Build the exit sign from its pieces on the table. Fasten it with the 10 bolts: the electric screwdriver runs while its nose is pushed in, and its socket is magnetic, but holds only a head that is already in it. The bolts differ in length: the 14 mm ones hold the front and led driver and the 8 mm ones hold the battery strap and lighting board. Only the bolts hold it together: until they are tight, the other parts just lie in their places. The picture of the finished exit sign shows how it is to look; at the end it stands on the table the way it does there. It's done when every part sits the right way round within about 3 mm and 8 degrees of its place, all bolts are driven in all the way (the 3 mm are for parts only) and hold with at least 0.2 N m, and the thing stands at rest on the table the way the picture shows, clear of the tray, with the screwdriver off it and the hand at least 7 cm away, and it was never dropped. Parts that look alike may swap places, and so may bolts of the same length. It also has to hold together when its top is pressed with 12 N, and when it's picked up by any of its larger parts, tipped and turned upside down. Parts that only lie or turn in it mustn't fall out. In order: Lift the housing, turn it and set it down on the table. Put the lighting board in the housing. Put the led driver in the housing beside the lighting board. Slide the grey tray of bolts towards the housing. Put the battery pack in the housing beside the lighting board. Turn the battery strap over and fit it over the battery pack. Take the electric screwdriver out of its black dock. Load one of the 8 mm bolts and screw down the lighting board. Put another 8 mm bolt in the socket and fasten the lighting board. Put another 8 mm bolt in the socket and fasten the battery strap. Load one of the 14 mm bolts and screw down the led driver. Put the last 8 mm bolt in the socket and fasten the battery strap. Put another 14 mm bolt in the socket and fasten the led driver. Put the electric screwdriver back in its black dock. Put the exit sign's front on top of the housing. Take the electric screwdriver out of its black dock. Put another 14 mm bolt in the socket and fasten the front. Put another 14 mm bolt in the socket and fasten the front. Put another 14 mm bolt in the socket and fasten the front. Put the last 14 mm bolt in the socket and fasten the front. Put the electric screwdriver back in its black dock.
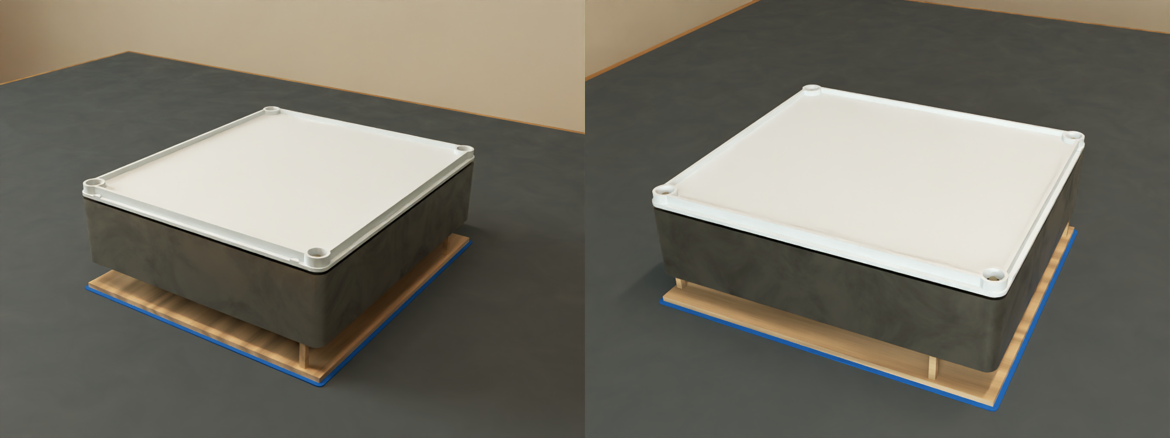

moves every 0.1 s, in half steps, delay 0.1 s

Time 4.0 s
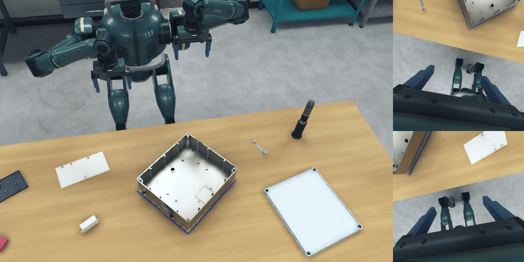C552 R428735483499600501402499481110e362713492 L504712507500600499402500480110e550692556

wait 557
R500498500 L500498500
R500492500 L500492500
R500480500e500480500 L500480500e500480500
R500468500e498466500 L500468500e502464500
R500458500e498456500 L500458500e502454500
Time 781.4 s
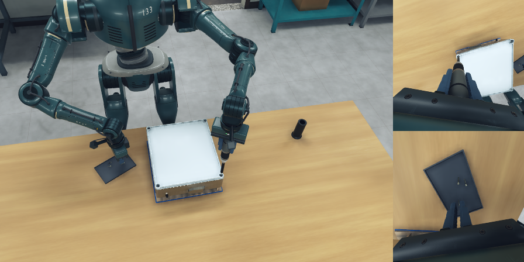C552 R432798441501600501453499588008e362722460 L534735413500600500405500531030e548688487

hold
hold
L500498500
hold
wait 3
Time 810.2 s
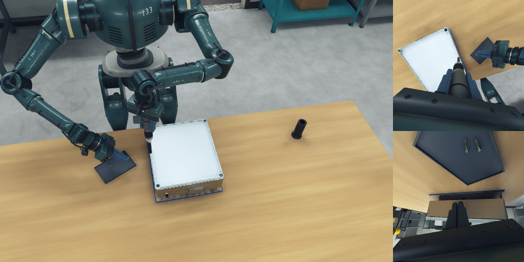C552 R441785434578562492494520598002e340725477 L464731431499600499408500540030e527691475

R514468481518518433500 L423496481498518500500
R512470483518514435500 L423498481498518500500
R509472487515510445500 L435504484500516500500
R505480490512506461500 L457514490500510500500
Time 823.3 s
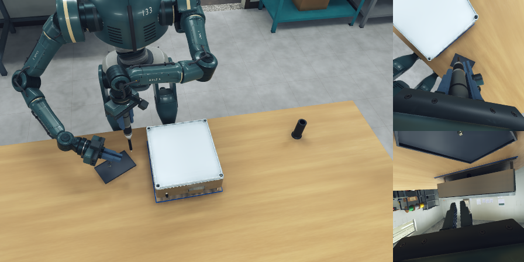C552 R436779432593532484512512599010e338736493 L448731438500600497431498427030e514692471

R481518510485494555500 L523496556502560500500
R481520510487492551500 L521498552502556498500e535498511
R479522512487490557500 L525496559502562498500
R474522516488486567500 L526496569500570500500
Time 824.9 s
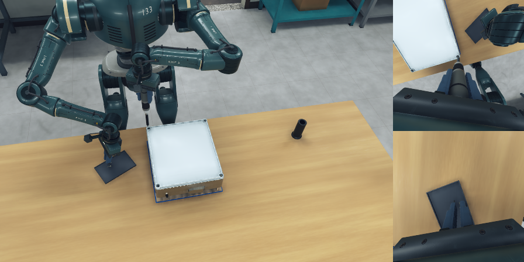C552 R418797441478597487448500585010e359724463 L460735469499600500405499531030e535688478

hold
hold
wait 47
L502504500
L504512498
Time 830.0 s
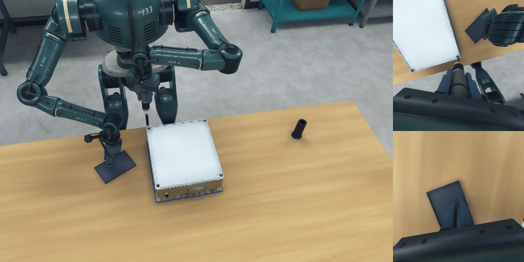C552 R418797441478597487448499585010e360724463 L460735469499600499405499531030e535688478

L504514500
L502512500
L500508502
L498506500
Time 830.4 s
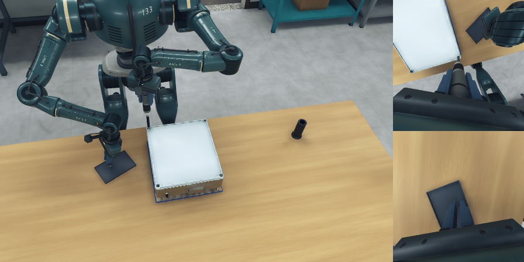C552 R418797441478597487448500585010e360724463 L460738469499600499405499531030e535690478

L498504500
hold
hold
hold
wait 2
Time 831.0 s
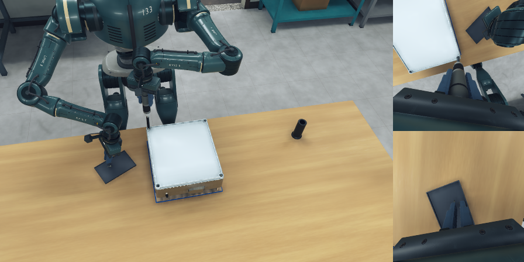C552 R418797441478597487448499585010e360724463 L460739469499600499405499531030e535691478

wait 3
L500502500
L500506500
L500508500
L500506500
hold
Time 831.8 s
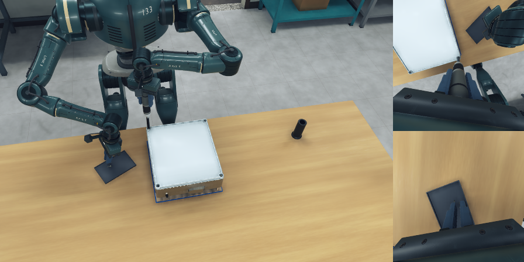C552 R418797441478597487448499585010e360724463 L460740469499600499405499531030e535691478

hold
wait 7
L502500502
hold
hold
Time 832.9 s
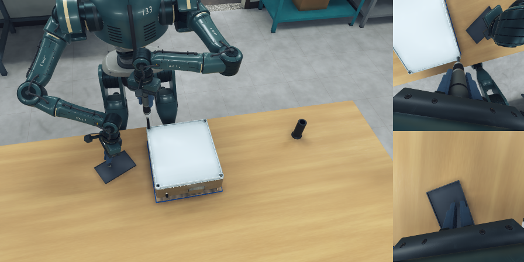C552 R418797441478597487448499585010e360724463 L460740469499600499405499531030e535692479

L500502500
hold
hold
hold
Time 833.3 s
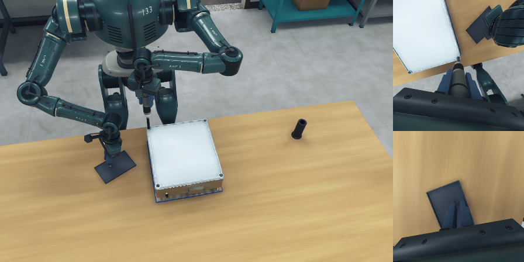C552 R418797441478597487448500585010e360724463 L460740469499600499405499531030e536692479

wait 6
L500504500
L500506500
hold
L500506500
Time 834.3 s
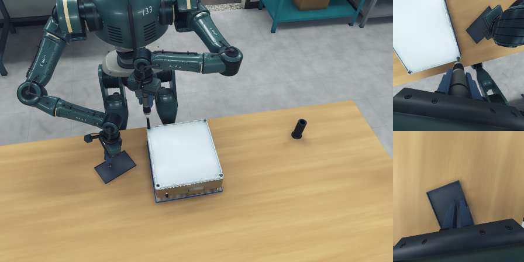C552 R418797441478597487448500585010e360724463 L460740469499600499405499531030e536692479

hold
L500508500
hold
hold
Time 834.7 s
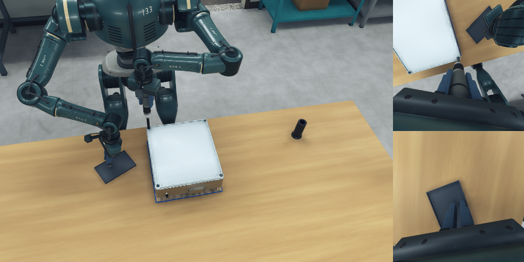C552 R418797441478597487448500585010e360724463 L460741469499600499405499531030e535692479

hold
L500508500
hold
hold
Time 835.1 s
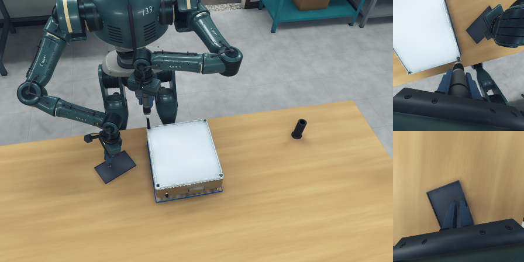C552 R418797441478597487448500585010e360724463 L460741469499600499405499531030e535692479

hold
hold
L500508500
hold
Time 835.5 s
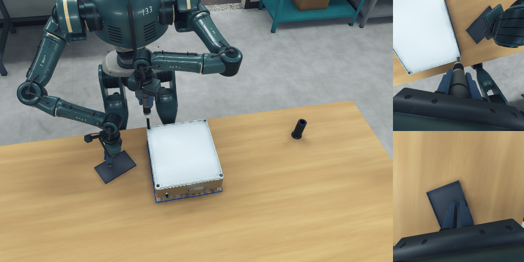C552 R418797441478597487448500585010e360724463 L460741469499600499405499531030e535692479

hold
hold
L500508500
hold
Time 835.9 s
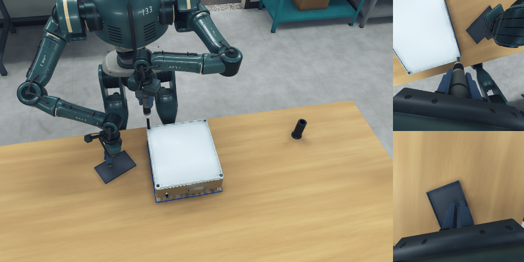C552 R418797441478597487448500585010e360724463 L460741469499600499405499531030e535692479

hold
hold
L500508500
hold
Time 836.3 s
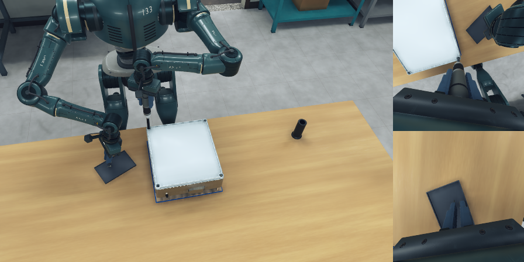C552 R418797441478597487448500585010e360724463 L460742469499600499405499531030e535692479

hold
hold
L500508500
hold
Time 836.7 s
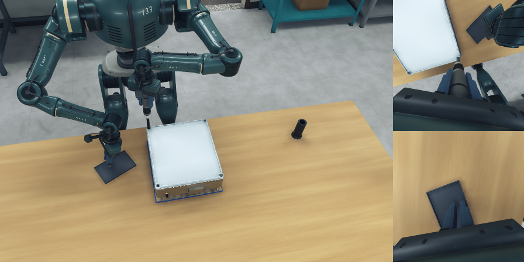C552 R418797441478597487448500585010e360724463 L460742469499600499405499531030e535692479

hold
L500508500
hold
hold
